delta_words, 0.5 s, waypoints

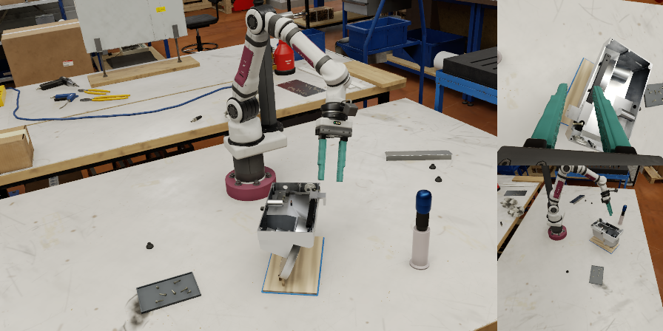R 141 579 1057, -16 85 -51, -95 -27 -14, 36. Camera 818, -4 45 89, 99 10 0

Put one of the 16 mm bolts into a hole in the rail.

R left 20 down 32 away 58 tipaway 13 cw 1 tipleft 7
